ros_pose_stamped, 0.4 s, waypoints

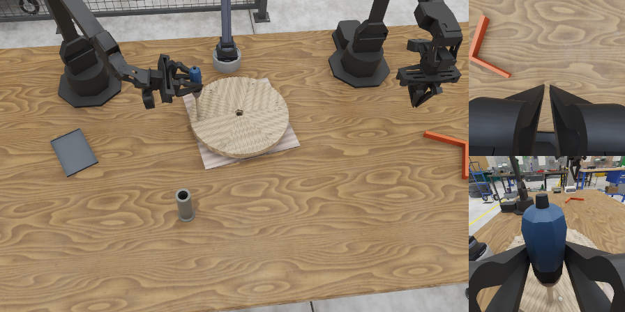R 264 -109 949, -7 93 -35, 100 8 1, 31. L 400 469 957, 10 0 -100, -1 -100 -1, 6. Camera 1031 -111 1744, -54 8 -84, 11 99 2
right_pose: {position: {x: 0.2642, y: -0.1092, z: 0.9490}, orientation: {x: -0.554, y: -0.605, z: -0.390, w: 0.417}}
right_gripper: {position: 0.0312}
left_pose: {position: {x: 0.4001, y: 0.4688, z: 0.9567}, orientation: {x: -0.999, y: 0.006, z: -0.048, w: 0.003}}
left_gripper: {position: 0.0061}

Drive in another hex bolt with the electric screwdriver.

right_pose: {position: {x: 0.2642, y: -0.1092, z: 0.9488}, orientation: {x: -0.554, y: -0.606, z: -0.390, w: 0.417}}
right_gripper: {position: 0.0212}
left_pose: {position: {x: 0.4002, y: 0.4687, z: 0.9565}, orientation: {x: -0.999, y: 0.005, z: -0.047, w: 0.002}}
left_gripper: {position: 0.0063}
